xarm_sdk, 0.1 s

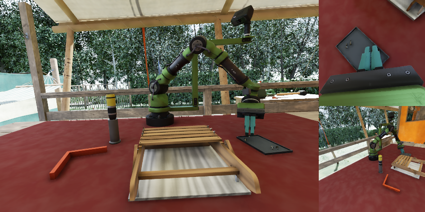R 304 358 38, 60 -32 -73, -48 -88 -1, 6. Camera 864 39 243, -99 -4 -16, -4 100 -5
arm.set_servo_cartesian([304.0, 357.9, 37.8, -179.6, -43.3, -28.9])
arm.set_gripper_position(55)

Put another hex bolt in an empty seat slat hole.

arm.set_servo_cartesian([316.1, 330.1, 56.6, -180.3, -37.6, -32.4])
arm.set_gripper_position(0)
